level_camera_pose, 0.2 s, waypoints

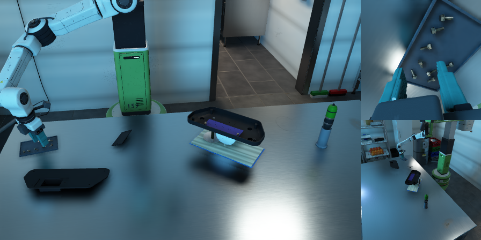R -565 799 1061, 11 98 18, -84 0 54, 44. Base. Camera 844, 0 55 84, 100 0 0
R359700515511598518416500554044 B500500500

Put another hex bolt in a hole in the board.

R359700515509598515416499554039
